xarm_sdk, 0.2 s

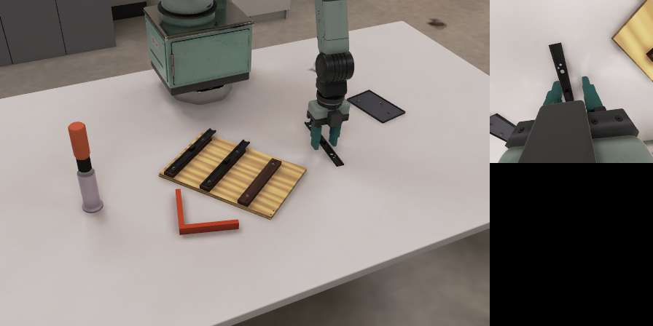R 423 185 28, 0 0 -100, -10 -100 0, 42. Camera 1382 -508 884, -70 34 -63, 42 91 2
arm.set_servo_cartesian([422.7, 185.0, 27.7, -180.0, -0.1, -5.7])
arm.set_gripper_position(377)

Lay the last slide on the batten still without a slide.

arm.set_servo_cartesian([417.2, 188.2, 31.9, -180.0, 0.0, -5.7])
arm.set_gripper_position(382)
